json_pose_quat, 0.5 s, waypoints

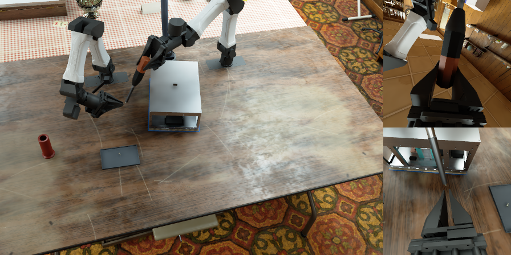R 305 -275 850, 14 80 -58, 98 -5 17, 9. L 284 -177 1025, 54 -83 10, 84 53 -13, 34. Camera 1401 -410 2071, -58 25 -78, 29 95 9
{"right": {"position": [0.305, -0.275, 0.850], "rotation": [0.256, -0.617, -0.639, -0.381], "gripper": 0.009}, "left": {"position": [0.284, -0.177, 1.025], "rotation": [0.627, 0.281, 0.610, -0.394], "gripper": 0.034}}

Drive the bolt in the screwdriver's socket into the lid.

{"right": {"position": [0.305, -0.275, 0.851], "rotation": [0.256, -0.617, -0.640, -0.381]}, "left": {"position": [0.284, -0.177, 1.026], "gripper": 0.024}}
